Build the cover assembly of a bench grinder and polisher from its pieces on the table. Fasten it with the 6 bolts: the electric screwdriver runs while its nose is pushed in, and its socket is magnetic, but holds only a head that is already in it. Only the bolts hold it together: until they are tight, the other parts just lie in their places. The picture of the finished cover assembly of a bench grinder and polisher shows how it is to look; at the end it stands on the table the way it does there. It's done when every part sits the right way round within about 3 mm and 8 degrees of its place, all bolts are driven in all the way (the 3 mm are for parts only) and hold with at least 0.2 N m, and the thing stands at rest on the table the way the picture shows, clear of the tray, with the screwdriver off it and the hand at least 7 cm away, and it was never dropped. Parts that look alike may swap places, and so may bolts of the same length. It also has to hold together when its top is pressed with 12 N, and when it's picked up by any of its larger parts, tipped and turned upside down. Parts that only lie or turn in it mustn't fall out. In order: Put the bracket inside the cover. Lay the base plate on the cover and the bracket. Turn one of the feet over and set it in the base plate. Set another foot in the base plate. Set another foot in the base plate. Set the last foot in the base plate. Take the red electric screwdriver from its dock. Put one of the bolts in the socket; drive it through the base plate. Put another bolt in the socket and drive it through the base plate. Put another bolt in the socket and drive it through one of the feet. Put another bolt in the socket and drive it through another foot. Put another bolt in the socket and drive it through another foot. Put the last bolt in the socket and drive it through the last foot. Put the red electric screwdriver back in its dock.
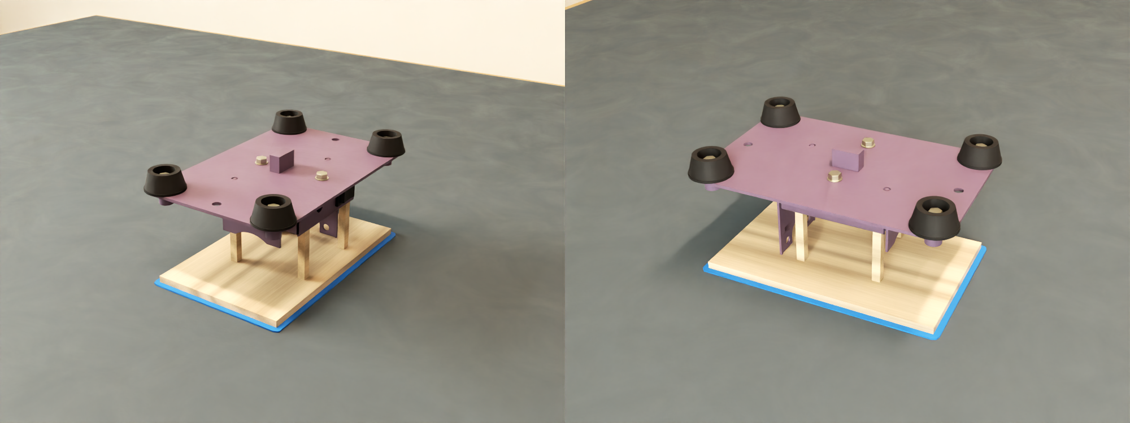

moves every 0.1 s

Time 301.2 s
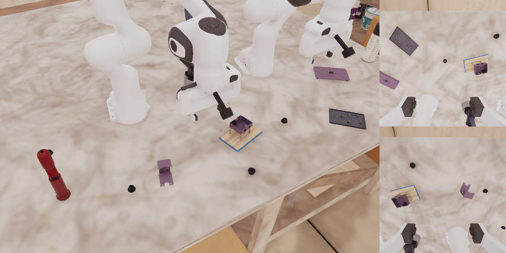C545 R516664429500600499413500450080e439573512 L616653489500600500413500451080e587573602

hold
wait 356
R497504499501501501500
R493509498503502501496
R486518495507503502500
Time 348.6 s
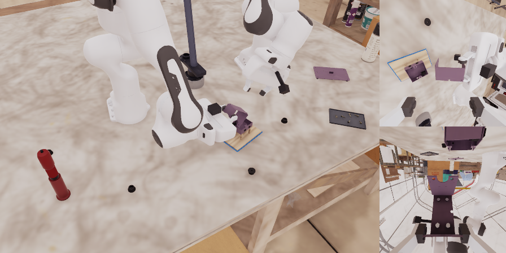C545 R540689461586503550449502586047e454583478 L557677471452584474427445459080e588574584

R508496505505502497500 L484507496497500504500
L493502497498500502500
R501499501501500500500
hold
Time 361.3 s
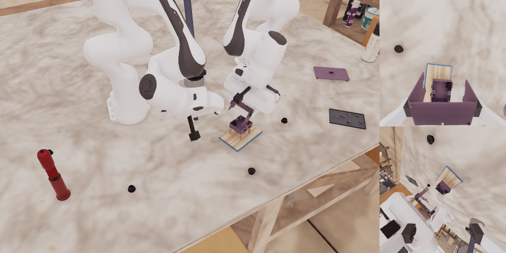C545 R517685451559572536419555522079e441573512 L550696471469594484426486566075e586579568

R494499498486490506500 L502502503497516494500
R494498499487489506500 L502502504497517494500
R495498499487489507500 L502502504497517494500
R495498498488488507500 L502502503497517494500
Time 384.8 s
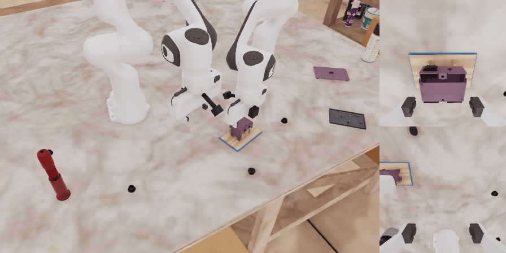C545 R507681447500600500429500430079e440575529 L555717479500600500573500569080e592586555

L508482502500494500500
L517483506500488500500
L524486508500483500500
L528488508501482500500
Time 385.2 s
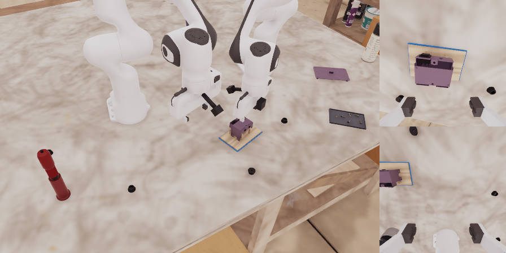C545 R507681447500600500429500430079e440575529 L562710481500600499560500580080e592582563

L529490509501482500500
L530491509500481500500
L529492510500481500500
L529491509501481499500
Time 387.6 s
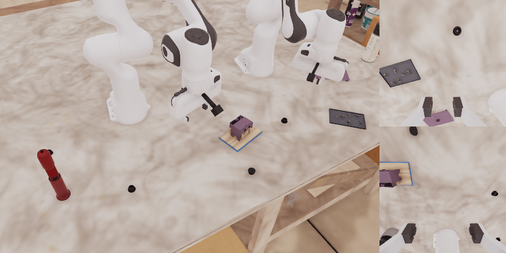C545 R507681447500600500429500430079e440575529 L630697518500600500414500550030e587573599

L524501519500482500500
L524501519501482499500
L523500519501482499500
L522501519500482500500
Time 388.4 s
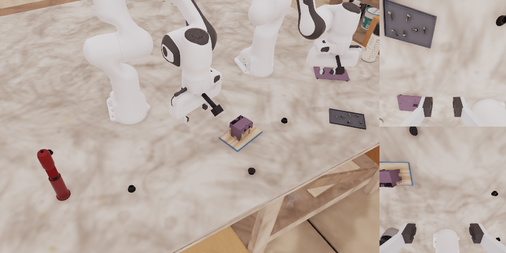C545 R507681447500600500429500430079e440575529 L650699535499600499400499496030e588573600

L520506521501482499500
L519507522500482500500
L518507523500482500500
L516508524500482499500
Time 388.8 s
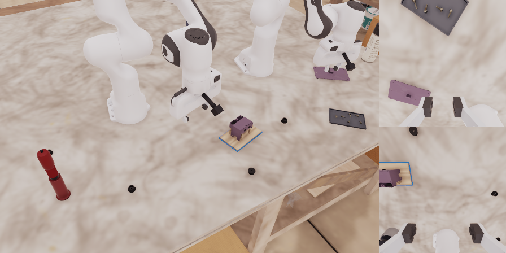C545 R507681447500600500429500430079e440575529 L659702545499600500405499469030e590573599

L515509524500482499500
L515510524501482500500
L515511524501482500500
L513512524500482500500
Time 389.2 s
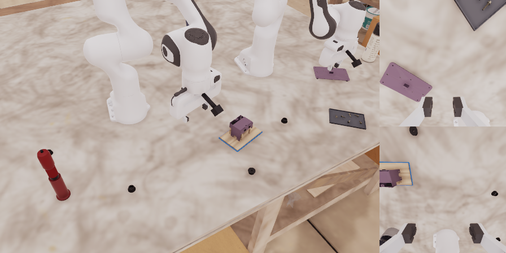C545 R507681447500600500429500430079e440575529 L665706556500600500417500444030e595573597

L512511523500482500500
L512512524500482500500
L513512524500482499500
L513513525501482499500
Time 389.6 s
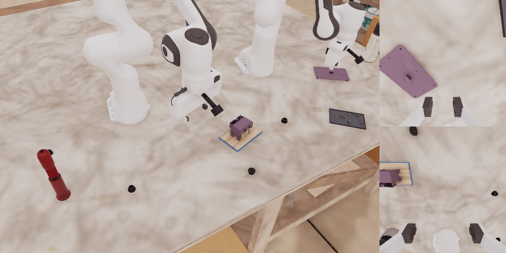C545 R507681447500600500429500430079e440575529 L670711566500600499436499423030e601574596

L513512526501482500500
L514512527500482500500
L515511527500482499500
L514512526500482500500
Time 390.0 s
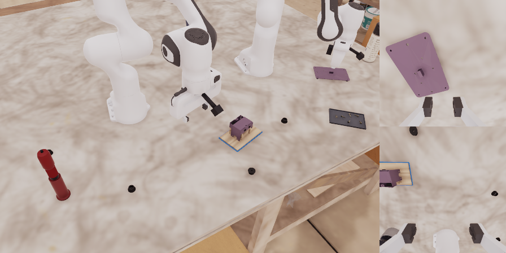C545 R507681447500600500429500430079e440575529 L676716578500600500460500408030e610575595

L513511525500482500500
L511510521500484500500
L510507516500488499500
L506505510501492499500
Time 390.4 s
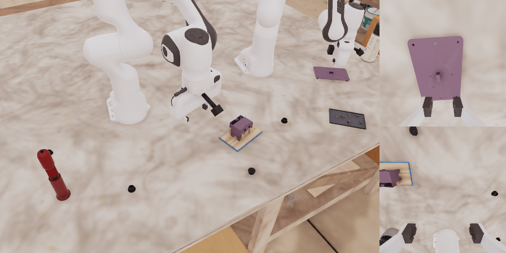C545 R507681447500600500429500430079e440575529 L681721587500600499483499402030e617577596

L503503506501495500500
hold
L500500501
hold
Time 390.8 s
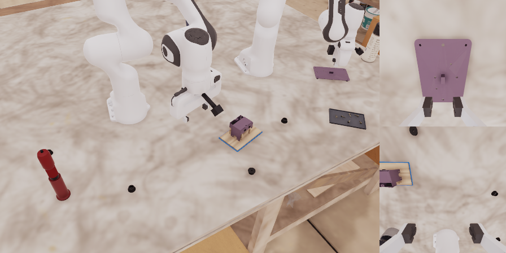C545 R507681447500600500429500430079e440575529 L682721589500600500487500401030e619578596

L500500500
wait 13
L500501500
L500503500
L500506500
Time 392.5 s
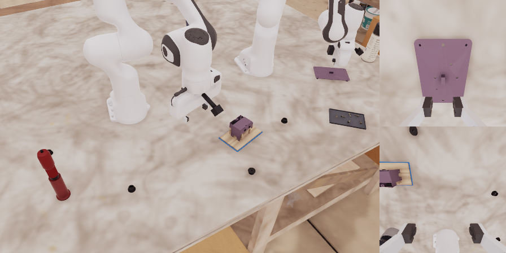C545 R507681447500600500429500430079e440575529 L682722589500600500487500401030e619578595

L500510500
L500515499
L500519499
L500519500500500499500
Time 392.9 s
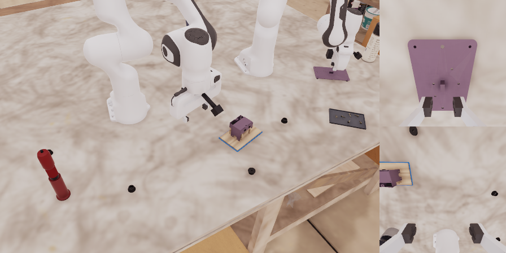C545 R507681447500600500429500430079e440575529 L682728589500600500487500401030e627581594

L500516500
L500513500
L500510500
L500507500
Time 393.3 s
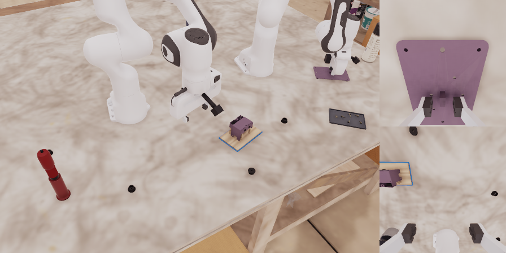C545 R507681447500600500429500430079e440575529 L682734589500600500487500401030e633585593

L500504500
L500502500
L500501500
L500500500500500500470
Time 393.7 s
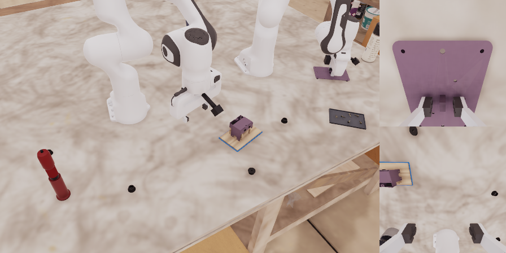C545 R507681447500600500429500430079e440575529 L682735589500600500487500401030e635585593

hold
hold
hold
hold
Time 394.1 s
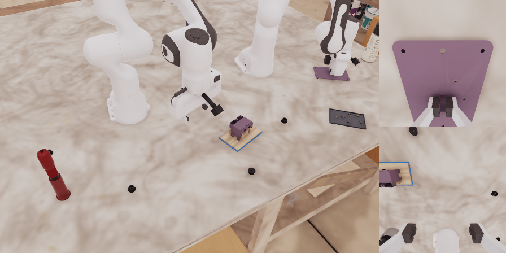C545 R507681447500600500429500430079e440575529 L682735589500600500487500401007e635585592

hold
hold
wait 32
L500498500
L500495500
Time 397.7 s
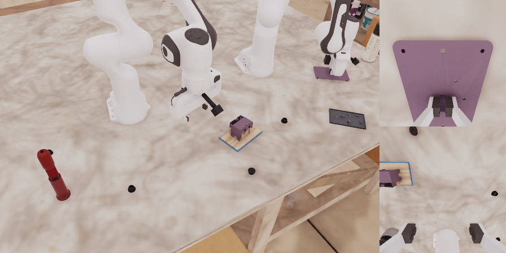C545 R507681447500600500429500430079e440575529 L682735589500600500487500401007e635585593

L500489499
L499483498500501500500
L495478491500504500500
L488478479500510500500
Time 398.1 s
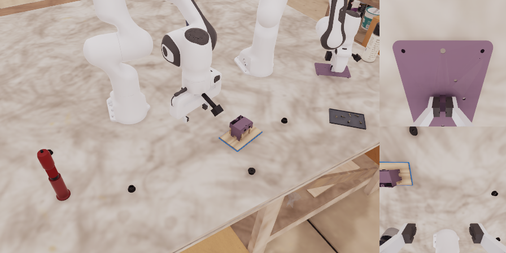C545 R507681447500600500429500430079e440575529 L681728586501600500482500402007e627581593

L483481468500514500500
L479483462500517500500
L478482459500518500500
L478481457500518501500
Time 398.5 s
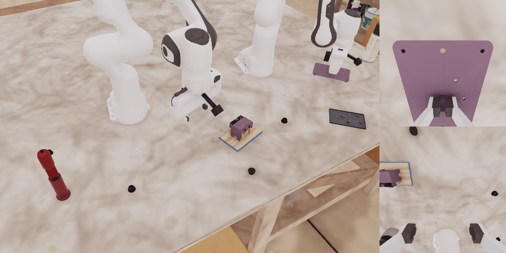C545 R507681447500600500429500430079e440575529 L672720569501600500458501409007e614576592

L479482457499518501500
L479482457499519501500
L478483459500519501500
L475484460500518500500
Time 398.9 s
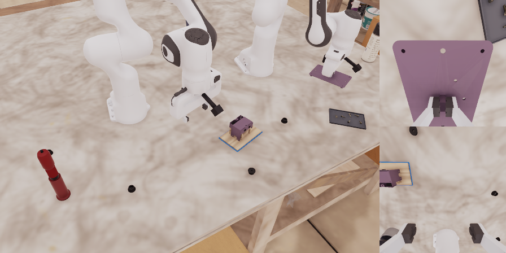C545 R507681447500600500429500430079e440575529 L662713551501600500434501425007e603574592

L472487462499518500500
L469490465499518501500
L466493468500518501500
L463494470500518500500
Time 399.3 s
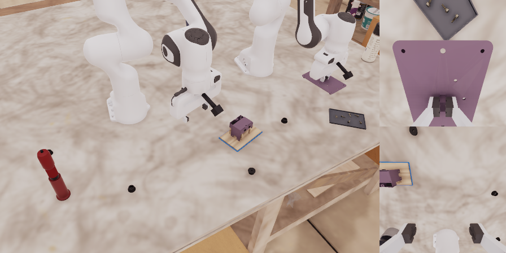C545 R507681447500600500429500430079e440575529 L648709536501600500416501445007e596573592

L460496473500518500500
L458498474499519501500
L457499475499519501500
L457499474500518501500
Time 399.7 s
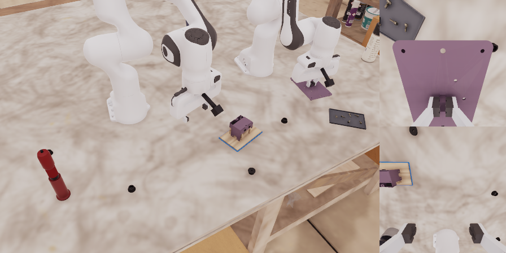C545 R507681447500600500429500430079e440575529 L630708524501600500404500471007e591573593

L457499474500518501500
L457500475500518501500
L456500475499518501500
L455500475499518501500
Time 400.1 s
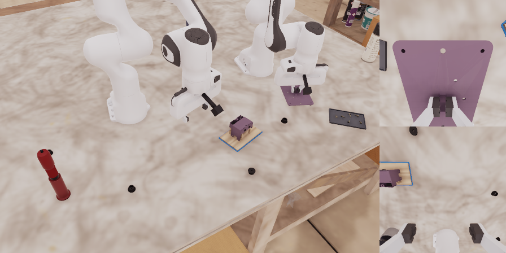C545 R507681447500600500429500430079e440575529 L611709513500600499400500498007e590573590

L456499473500518501500
L457500472500518501500
L457499472499519501500
L457498473499519501500
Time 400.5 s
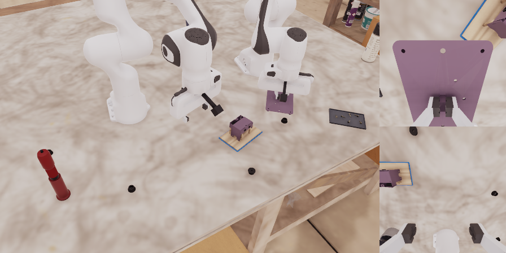C545 R507681447500600500429500430079e440575529 L592708502500600500403500526007e590575583

L457497474500518500500
L456498475500518500500
L456499475499518501500
L457499474499518501500
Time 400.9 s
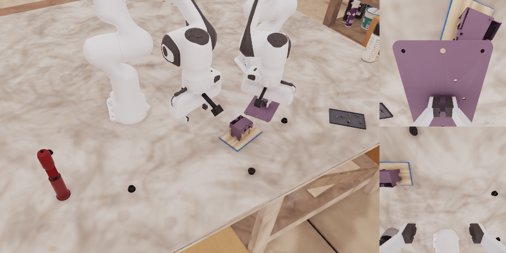C545 R507681447500600500429500430079e440575529 L574708491500600500414500551007e591577575

L458500474500518501500
L459501474500517501500
L465504479500514501500
L475508486499510501500
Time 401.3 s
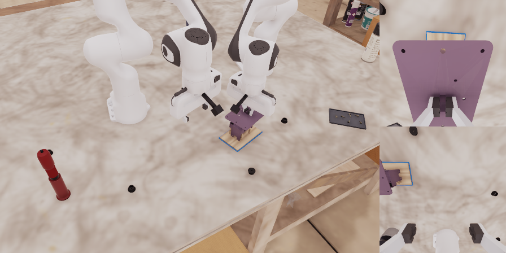C545 R507681447500600500429500430079e440575529 L558709481500600500429500570007e592582563

L486512492499506501500e505510481
L494515496
L499514499
L501510500
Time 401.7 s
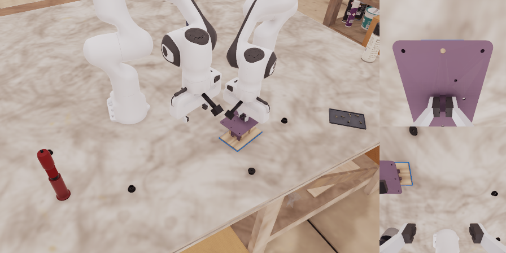C545 R507681447500600500429500430079e440575529 L555715479499600500431500573007e594586556

L500505500
hold
hold
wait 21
L500500500
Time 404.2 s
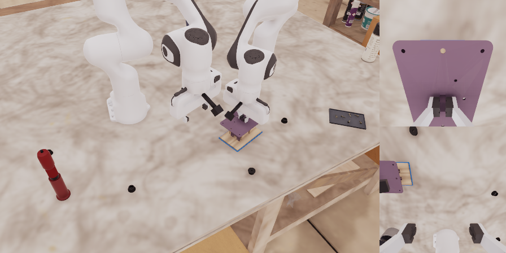C545 R507681447500600500429500430079e440575529 L555716479499600499431500573007e594586555

L501501500
L501503500
L500504500
L499506500
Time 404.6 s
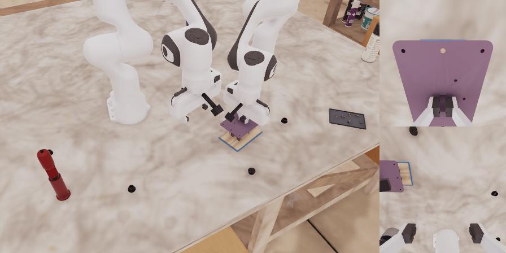C545 R507681447500600500429500430079e440575529 L555718479499600499431500572007e594587554

L500506500
L500504500
L500501499
L500501500
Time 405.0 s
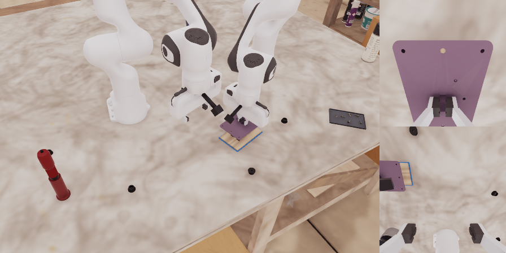C545 R507681447500600500429500430079e440575529 L555720479499600500431500573007e594588552

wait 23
L500501500500500500517
hold
hold
hold
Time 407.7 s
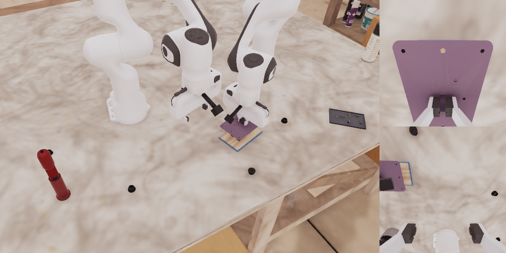C545 R507681447500600500429500430079e440575529 L555720479499600500431500573007e594588552

hold
hold
hold
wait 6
Le496499501
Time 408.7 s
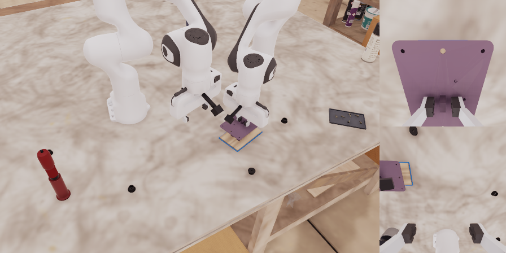C545 R507681447500600500429500430079e440575529 L555720479499600500431500573024e594588552

hold
hold
hold
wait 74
R501501500 L500499500
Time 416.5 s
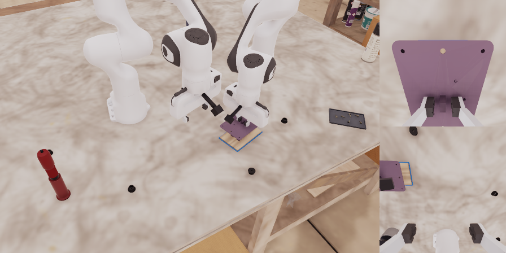C545 R507681447500600500429500430079e440575529 L555720479499600500431500573024e593588552

R504503499500499500500 L500497499
R510508496500498500495 L500494499
R517514493500496500500 L501489500
R524520491500495500488 L502483501
